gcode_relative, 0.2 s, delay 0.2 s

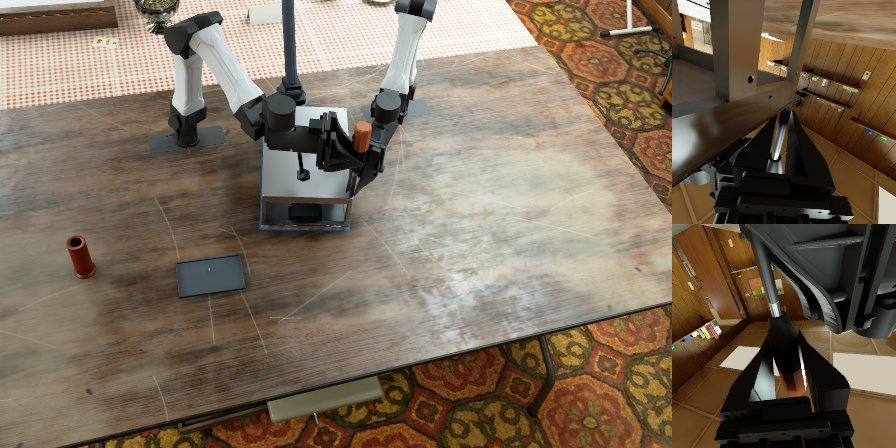R 443 28 1005, 31 95 -1, -95 31 -1, 36. L 441 29 901, 74 -67 -11, 67 74 -1, 17. Camera 1401 -410 2071, -58 25 -78, 29 95 9

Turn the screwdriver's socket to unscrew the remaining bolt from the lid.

T1 G91 G1 X0.0 Y0.0 Z0.0 A0.0 B-0.1 C0.1 S25.9
T2 G91 G1 X1.1 Y0.6 Z1.0 A0.1 B-0.2 C-6.8 S17.4
